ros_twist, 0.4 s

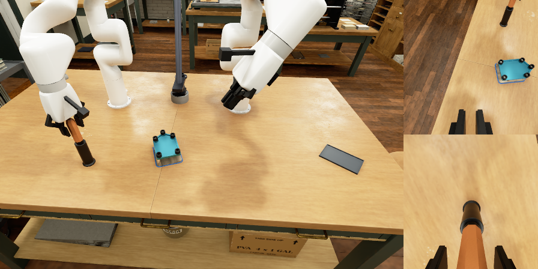R 505 -301 944, 0 0 -100, 93 -37 -1, 52. L 574 239 1120, 15 -56 -82, -97 -26 0, 11. Camera 1093 190 1427, -76 -5 -64, -7 100 1

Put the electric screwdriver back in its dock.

right_twist: {linear: {x: 0.001, y: 0.001, z: 0.056}, angular: {x: 0.00, y: 0.00, z: 0.00}}
right_gripper: {position: 0.052}
left_twist: {linear: {x: 0.000, y: 0.000, z: 0.000}, angular: {x: 0.00, y: 0.00, z: 0.00}}
left_gripper: {position: 0.011}
